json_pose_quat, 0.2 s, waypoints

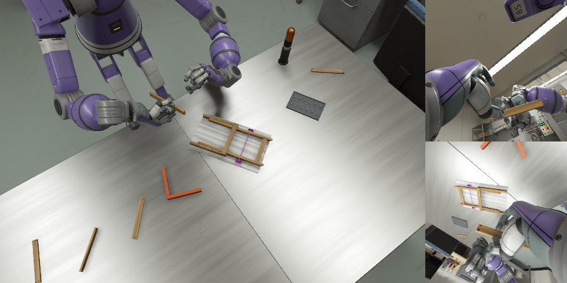R 504 3 283, -3 100 -5, 4 -5 -100, 6, tips 17 33 106, 18 61 108, 6 45 63, -10 43 56. L 471 64 308, 14 -99 -1, -4 1 -100, 19, tips 17 -23 106, 17 -71 107, 6 -44 74, -10 -41 66. Base. Camera 1043 -176 1100, -39 23 -89, 55 83 -3
{"right": {"position": [0.504, 0.003, 0.283], "rotation": [0.690, -0.723, -0.026, -0.003], "gripper": 0.006, "thumb": [0.017, 0.033, 0.106], "index": [0.018, 0.061, 0.108], "middle": [0.006, 0.045, 0.063], "ring": [-0.010, 0.043, 0.056]}, "left": {"position": [0.471, 0.064, 0.308], "rotation": [0.036, -0.063, 0.709, -0.701], "gripper": 0.019, "thumb": [0.017, -0.023, 0.106], "index": [0.017, -0.071, 0.107], "middle": [0.006, -0.044, 0.074], "ring": [-0.010, -0.041, 0.066]}, "base": [0.000, 0.000, 0.000]}

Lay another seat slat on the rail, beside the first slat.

{"right": {"position": [0.505, 0.017, 0.288], "rotation": [0.703, -0.711, -0.004, 0.000], "gripper": 0.000, "thumb": [0.018, 0.041, 0.102], "index": [0.020, 0.053, 0.104], "ring": [-0.010, 0.043, 0.057]}, "left": {"position": [0.469, 0.041, 0.313], "rotation": [0.038, -0.039, 0.707, -0.705], "thumb": [0.017, -0.024, 0.106], "ring": [-0.010, -0.041, 0.065]}}
